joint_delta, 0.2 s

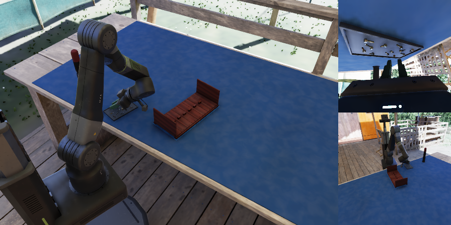R joints -22 36 99 52 73 45, 332 249 35, -49 61 -63, -79 -62 1, 16. Torso joints 303. Base. Camera -75 -755 958, 44 59 -68, 79 -61 -2

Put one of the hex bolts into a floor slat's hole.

R497508503508494489495 B500500500
